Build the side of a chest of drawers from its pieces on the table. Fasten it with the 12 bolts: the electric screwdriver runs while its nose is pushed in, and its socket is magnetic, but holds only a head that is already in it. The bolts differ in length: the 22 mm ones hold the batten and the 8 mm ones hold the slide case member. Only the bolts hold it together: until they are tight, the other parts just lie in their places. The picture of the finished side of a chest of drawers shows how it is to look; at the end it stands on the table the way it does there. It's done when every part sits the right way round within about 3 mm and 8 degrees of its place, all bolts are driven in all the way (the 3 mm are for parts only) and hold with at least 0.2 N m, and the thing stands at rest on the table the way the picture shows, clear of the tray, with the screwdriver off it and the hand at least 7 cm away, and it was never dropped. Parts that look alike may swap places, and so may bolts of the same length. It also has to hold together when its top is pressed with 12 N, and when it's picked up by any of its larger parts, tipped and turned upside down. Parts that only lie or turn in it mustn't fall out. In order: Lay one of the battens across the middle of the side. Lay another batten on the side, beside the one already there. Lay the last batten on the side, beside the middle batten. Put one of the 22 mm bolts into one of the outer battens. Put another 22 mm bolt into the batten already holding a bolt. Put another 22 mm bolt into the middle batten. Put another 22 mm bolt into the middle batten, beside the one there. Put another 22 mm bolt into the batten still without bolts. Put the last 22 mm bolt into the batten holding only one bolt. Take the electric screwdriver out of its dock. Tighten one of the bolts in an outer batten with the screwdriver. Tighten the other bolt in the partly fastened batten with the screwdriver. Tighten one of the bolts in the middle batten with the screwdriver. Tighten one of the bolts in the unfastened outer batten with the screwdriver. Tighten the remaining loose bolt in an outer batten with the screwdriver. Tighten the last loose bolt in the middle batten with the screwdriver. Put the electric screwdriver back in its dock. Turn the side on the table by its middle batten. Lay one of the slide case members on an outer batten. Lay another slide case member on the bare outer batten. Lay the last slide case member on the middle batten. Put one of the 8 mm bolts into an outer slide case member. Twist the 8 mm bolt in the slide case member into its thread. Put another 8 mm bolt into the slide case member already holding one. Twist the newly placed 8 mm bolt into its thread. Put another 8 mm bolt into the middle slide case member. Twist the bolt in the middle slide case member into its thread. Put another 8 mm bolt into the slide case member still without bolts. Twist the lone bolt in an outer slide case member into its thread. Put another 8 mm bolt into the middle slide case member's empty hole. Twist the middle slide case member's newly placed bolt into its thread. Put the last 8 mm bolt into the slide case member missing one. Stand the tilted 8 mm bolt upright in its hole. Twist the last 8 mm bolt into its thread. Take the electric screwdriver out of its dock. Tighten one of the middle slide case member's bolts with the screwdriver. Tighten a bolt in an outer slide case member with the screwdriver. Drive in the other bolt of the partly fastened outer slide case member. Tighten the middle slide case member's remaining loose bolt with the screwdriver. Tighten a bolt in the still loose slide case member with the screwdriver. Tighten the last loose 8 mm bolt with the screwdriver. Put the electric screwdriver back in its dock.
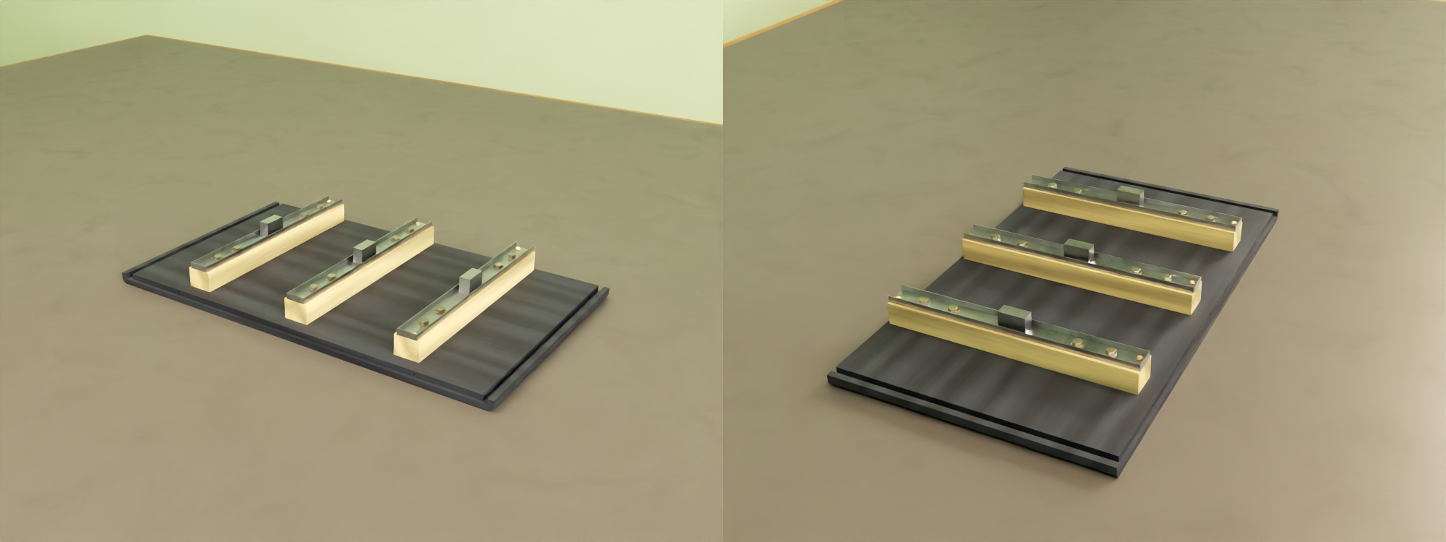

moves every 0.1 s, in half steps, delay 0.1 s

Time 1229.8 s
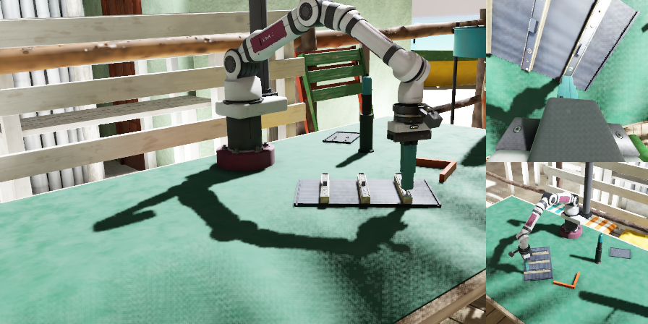C515 R585590512500600500598500518000

R500506500
hold
R500504500
hold
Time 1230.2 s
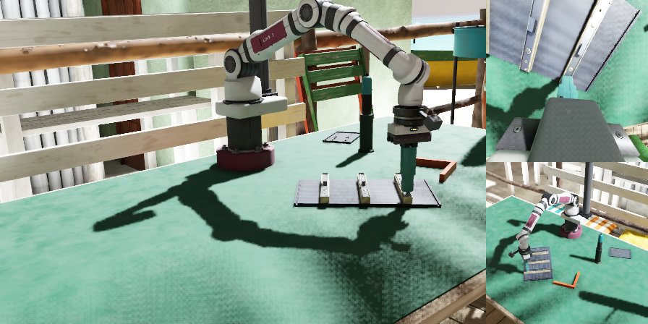C515 R586591512500600500598500518000

hold
hold
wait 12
R500504500500504500500
R500504500500540500500
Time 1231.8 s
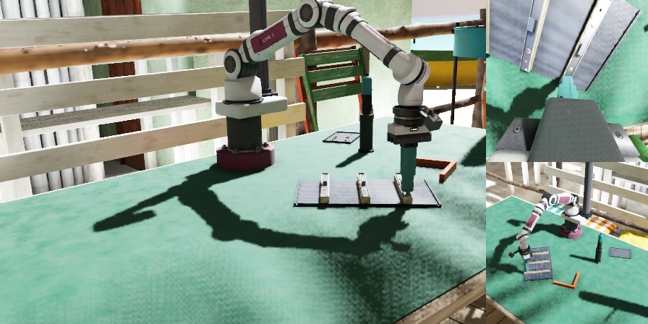C515 R586591512500600500598500518000

R498502500500582500500
R498502500502604500500
R500502500502610498500
R500502500500610500500
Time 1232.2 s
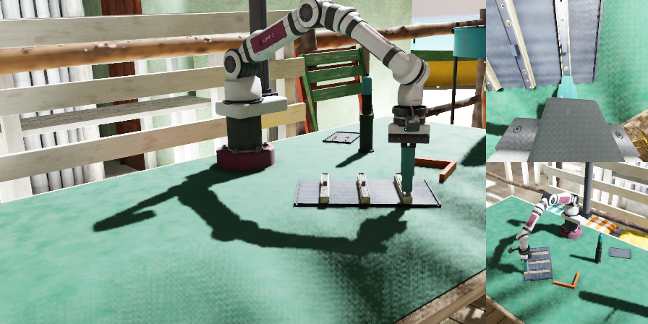C515 R585591512500600500591500459000

R500502500500610500500
R500502502502610500500
R500502502502610500500
R500502500502608500500
